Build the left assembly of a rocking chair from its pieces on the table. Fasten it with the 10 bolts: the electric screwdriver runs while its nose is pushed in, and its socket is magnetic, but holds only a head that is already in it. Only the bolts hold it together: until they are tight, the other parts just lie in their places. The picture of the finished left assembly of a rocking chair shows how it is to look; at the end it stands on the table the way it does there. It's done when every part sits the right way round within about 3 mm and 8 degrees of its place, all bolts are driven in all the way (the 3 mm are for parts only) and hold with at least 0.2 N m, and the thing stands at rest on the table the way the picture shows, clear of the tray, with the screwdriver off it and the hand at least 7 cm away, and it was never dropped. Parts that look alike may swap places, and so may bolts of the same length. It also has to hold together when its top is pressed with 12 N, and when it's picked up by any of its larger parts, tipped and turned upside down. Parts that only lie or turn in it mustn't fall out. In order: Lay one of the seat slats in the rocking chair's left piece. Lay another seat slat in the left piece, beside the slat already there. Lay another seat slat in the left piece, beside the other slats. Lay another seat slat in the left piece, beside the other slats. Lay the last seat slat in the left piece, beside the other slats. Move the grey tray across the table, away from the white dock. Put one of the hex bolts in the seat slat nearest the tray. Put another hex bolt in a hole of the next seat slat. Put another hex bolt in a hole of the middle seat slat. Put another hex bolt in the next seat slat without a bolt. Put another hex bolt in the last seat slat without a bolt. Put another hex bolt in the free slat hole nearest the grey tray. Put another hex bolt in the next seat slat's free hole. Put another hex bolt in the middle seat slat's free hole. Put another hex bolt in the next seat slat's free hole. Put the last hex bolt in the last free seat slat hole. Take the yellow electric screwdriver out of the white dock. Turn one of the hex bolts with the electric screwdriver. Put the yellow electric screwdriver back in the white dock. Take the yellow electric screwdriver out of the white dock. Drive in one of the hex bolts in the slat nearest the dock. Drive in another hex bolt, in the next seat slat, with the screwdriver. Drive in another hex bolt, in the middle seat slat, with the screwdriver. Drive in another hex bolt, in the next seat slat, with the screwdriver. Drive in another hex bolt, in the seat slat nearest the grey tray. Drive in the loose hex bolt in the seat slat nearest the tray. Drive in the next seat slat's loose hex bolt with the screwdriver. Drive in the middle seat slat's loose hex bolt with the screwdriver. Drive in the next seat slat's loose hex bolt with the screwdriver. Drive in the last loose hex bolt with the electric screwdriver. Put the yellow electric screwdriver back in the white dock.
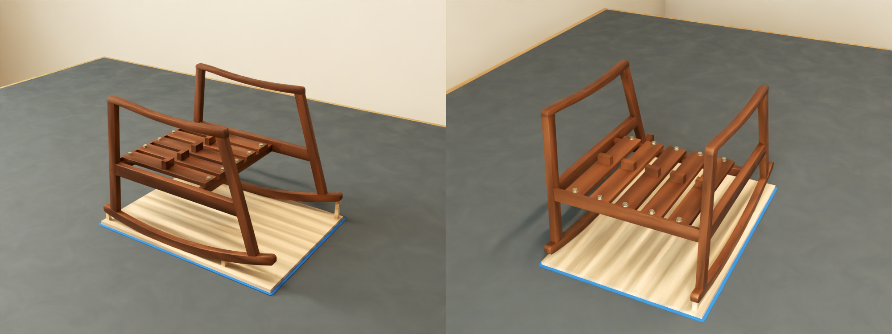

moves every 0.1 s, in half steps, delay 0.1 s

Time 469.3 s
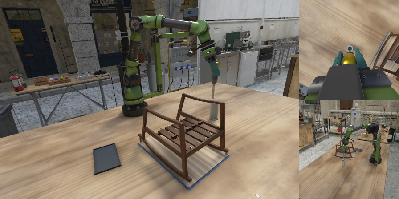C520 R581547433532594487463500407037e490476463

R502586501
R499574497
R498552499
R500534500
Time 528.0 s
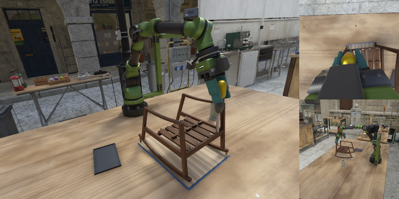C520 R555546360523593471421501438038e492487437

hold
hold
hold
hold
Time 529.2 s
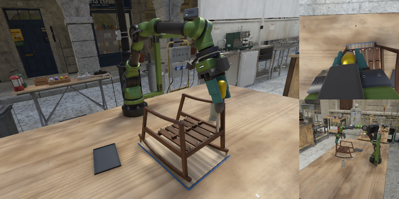C520 R555546360523593471421501438038e492487437

hold
hold
R500506500
R498494499
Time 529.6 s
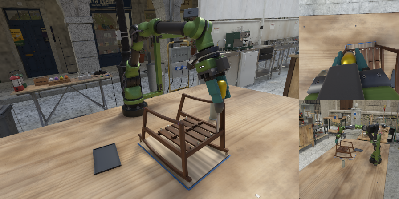C520 R555546360523593471421501438038e492487437

R496482498
R495476497
R488462492
R482460486
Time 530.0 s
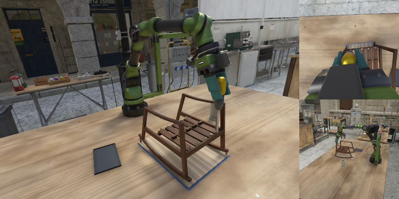C520 R553541360523593472421501438038e492487437

R479466484
R481476485
R484488487
R487496491
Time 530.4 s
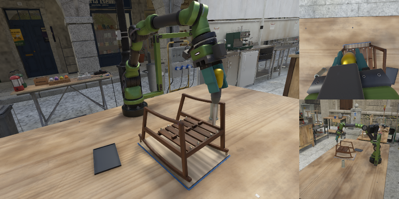C520 R549536356523593472421501438038e490487436

R492502494
R496502495
hold
R500500500
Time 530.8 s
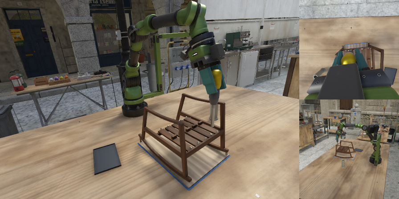C520 R548537355523593471421501438038e490488435

hold
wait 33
R498506499
R497516501
R497522501
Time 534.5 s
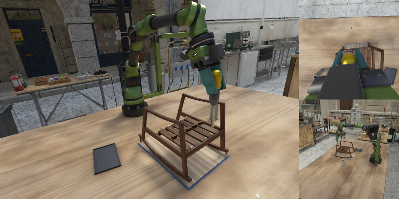C520 R548538355523593472421501438038e490488435

R500520500
R500516500
R499512502
R498508499
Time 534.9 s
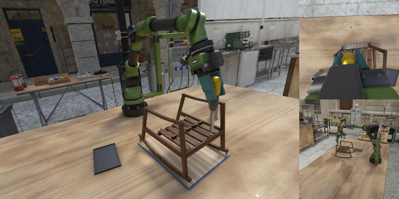C520 R548543355523593472421501438038e489487435

R500506500
R500504500
R500502500
hold
